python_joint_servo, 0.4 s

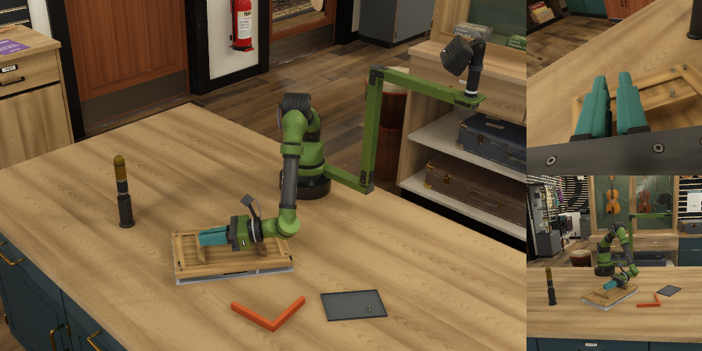R joints -34 50 2 101 -121 92 -56, 501 92 94, 69 -70 -19, -71 -70 -1, 12. Camera 1329 1145 1051, -61 -61 -50, -71 70 0
arm.servo_j([-0.587, 0.873, 0.027, 1.771, -2.116, 1.600, -0.969])
arm.gripper.move(0.012)

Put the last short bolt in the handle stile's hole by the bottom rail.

arm.servo_j([-0.619, 0.873, 0.094, 1.623, -1.903, 1.674, -1.148])
